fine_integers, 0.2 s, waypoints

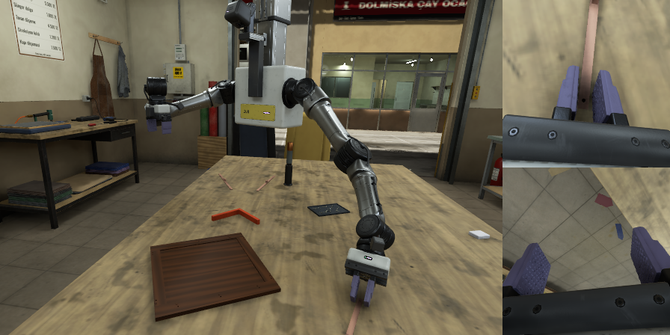R 491 -197 1079, 0 0 -100, 0 100 0, 94. L 562 700 782, 79 13 -60, 16 -99 0, 19. Base. Camera 1171 864 1235, -75 -62 -25, -64 77 2
49116,-19749,107872,20,-31390,37,9400,56229,69958,78239,-27397,-2221,-13664,1933,0,0,0

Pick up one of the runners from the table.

49115,-19755,107881,20,-31390,37,9400,56317,69833,78139,-27357,-2338,-13635,1639,4,-4,5
